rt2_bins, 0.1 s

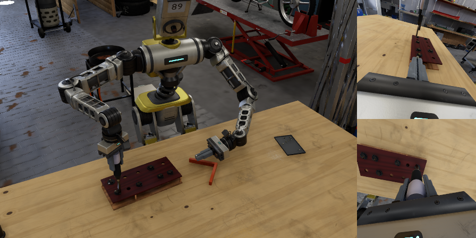R 456 -405 957, 0 0 -100, 50 -86 0, 34. L 450 -51 864, 0 -98 -19, -100 0 0, 2. Base. Camera 1428 -606 1794, -76 36 -55, 42 91 0

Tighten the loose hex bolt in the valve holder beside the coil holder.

0 128 128 125 128 128 128 255 128 128 128 128 128 128 254 128 128 128
